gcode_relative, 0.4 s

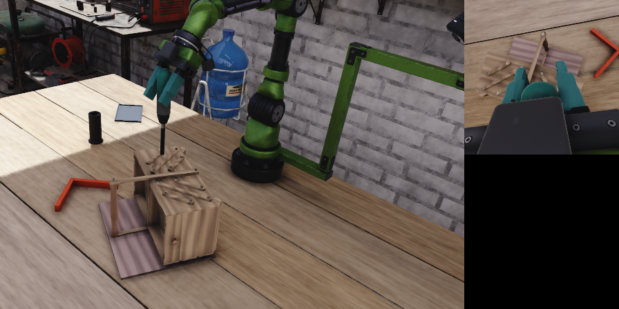R 408 -36 338, 61 1 -79, 1 -100 0, 37. Camera 1016 626 708, -71 -51 -49, -63 77 12

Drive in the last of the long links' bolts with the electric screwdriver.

G91 G1 X34.3 Y10.3 Z-5.6 A0.0 B0.0 C0.0 S27.1
